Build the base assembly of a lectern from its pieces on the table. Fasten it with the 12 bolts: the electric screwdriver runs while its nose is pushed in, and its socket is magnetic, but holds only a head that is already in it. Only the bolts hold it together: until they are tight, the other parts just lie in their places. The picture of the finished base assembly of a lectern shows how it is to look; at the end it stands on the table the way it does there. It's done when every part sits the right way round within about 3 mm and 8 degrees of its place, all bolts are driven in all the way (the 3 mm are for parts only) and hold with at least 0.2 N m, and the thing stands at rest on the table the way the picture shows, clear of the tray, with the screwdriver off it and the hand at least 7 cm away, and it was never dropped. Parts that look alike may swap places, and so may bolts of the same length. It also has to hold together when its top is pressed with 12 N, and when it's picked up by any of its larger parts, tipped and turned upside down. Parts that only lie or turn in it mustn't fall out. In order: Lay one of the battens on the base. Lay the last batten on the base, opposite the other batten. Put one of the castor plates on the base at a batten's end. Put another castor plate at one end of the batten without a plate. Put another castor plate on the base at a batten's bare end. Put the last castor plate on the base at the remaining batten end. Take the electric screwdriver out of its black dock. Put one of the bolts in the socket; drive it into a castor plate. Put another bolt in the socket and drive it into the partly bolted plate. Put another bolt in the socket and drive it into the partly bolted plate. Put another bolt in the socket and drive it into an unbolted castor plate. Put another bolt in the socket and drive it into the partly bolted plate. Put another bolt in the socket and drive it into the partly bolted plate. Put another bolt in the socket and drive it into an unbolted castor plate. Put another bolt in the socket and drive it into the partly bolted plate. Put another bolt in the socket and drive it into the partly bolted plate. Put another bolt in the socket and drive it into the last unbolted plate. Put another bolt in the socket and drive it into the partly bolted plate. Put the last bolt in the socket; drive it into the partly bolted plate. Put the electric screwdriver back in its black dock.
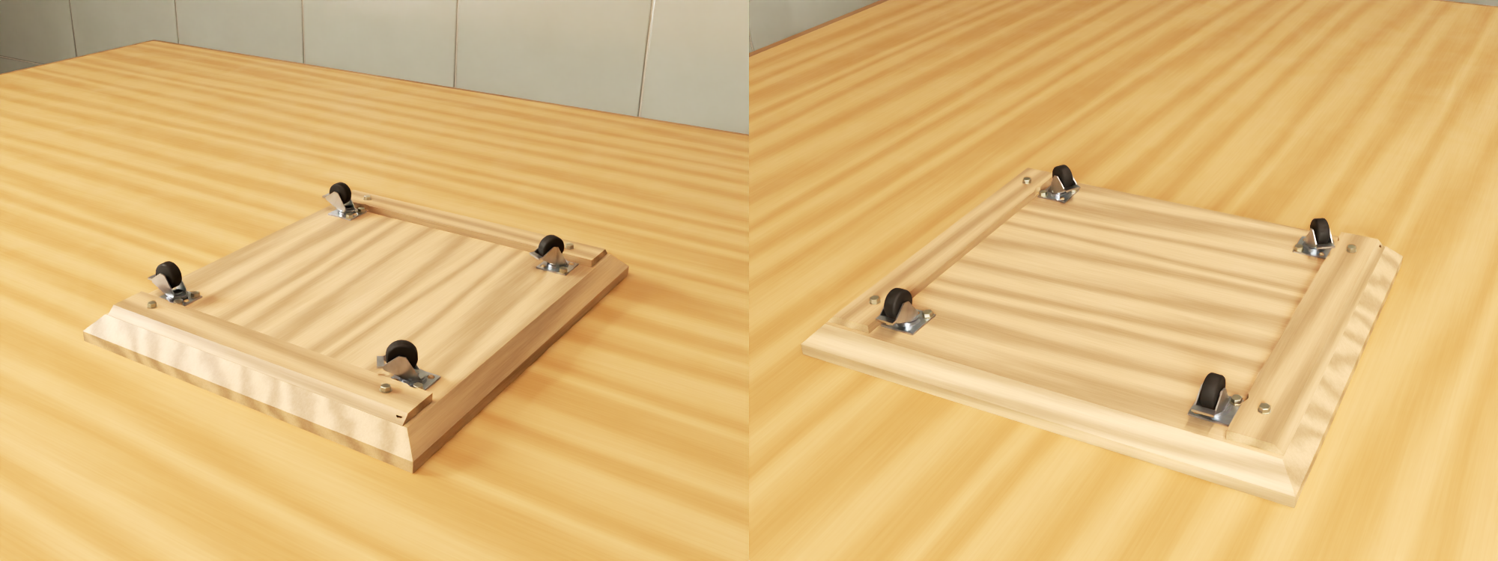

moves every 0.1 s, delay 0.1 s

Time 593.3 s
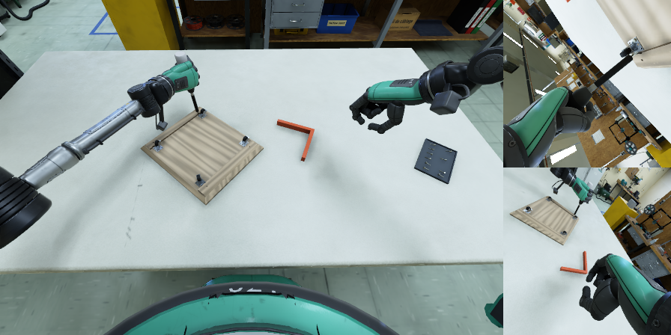C557 R565592338499600499430500572002t517535606i518559608m507544574r490540566l479539560e615564248 L445599407475509596404488476000t535437603i520463569m506464569r491468564l478470562e406572278 E500552

hold
Li501491488
hold
Ll500491487
Lr499491490
Li500491488m499493488
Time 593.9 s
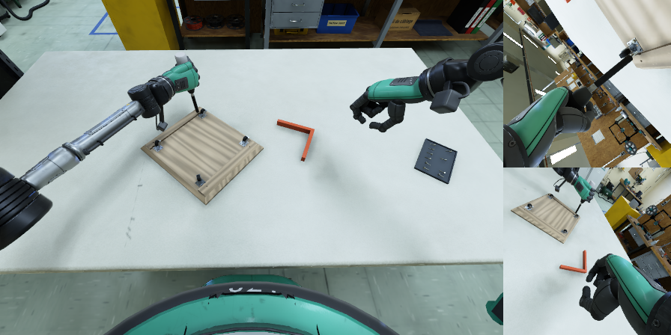C557 R565592338500600499430501571002t517535606i518559608m507544574r490540566l479539560e615564248 L445599407475509596404488476000t535437603i520463569m506464569r491468564l478470562e406572278 E500552

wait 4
Lm500493488
hold
Ll501491487
hold
Li501491488
Lm501493488
hold
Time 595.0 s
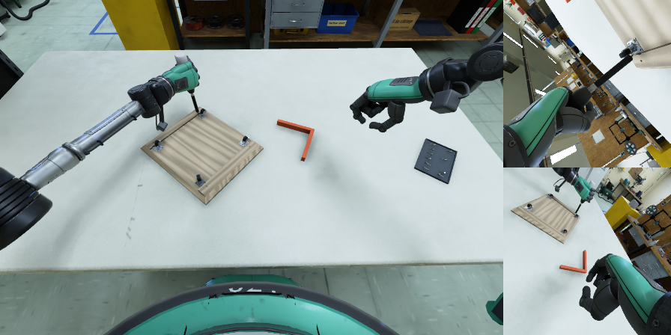C557 R565592338500600499430501571002t517535606i518559608m507544574r490540566l479539560e615564248 L445599407475509596404488476000t535437603i520463569m505464569r491468564l479469562e406572278 E500552

Ll500491487
L500500500
L500501499r498491491
L500501499
hold
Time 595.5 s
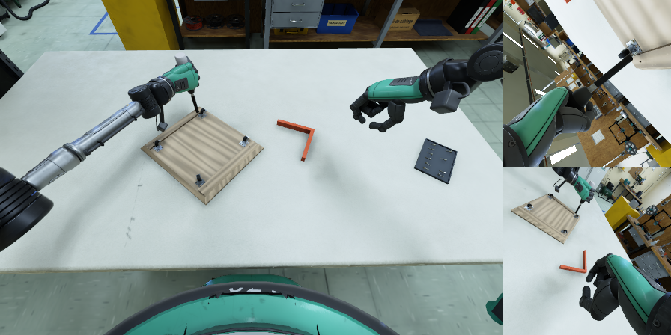C557 R565592338500600499430501571002t517535606i518559608m507544574r490540566l479539560e615564248 L445600407475509596404488476000t535437603i520463569m506464569r490468564l478469562e406572278 E500552

L500500500
L500501499
L500501499m500493488
L501501499r499490491
